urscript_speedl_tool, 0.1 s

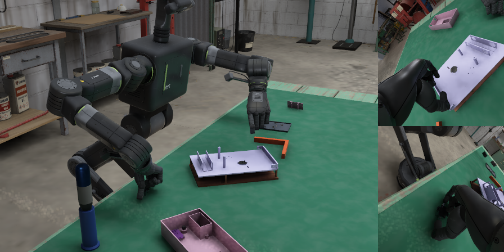R -146 723 1256, 0 100 -1, 20 1 98, 30, tips 16 16 107, 16 78 107, 6 44 74, -10 40 66, -22 39 59. L 210 595 1448, 0 100 0, 11 0 99, 22, tips 17 -21 106, 17 -73 107, 6 -44 74, -10 -40 66, -21 -39 59. Base. Camera 719, 0 37 93, 100 1 0

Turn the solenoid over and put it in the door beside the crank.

speedl(in_tool([0.000, -0.001, -0.008, 0.00, 0.00, 0.00]), a=5) # right
rq_move(186) # right
set_thumb([0.000, 0.027, -0.005]) # right
set_index([0.003, -0.020, -0.005]) # right
set_middle([0.000, 0.000, -0.021]) # right
set_ring([0.000, 0.000, -0.021]) # right
set_little([0.003, -0.002, -0.016]) # right
speedl(in_tool([0.000, 0.000, 0.000, 0.00, 0.00, 0.00]), a=5) # left
rq_move(195) # left
set_thumb([0.000, 0.000, 0.000]) # left
set_index([0.000, 0.000, 0.000]) # left
set_middle([0.000, 0.000, 0.000]) # left
set_ring([0.000, 0.000, 0.000]) # left
set_little([0.000, 0.000, 0.000]) # left
set_base([0.000, 0.000, 0.00])
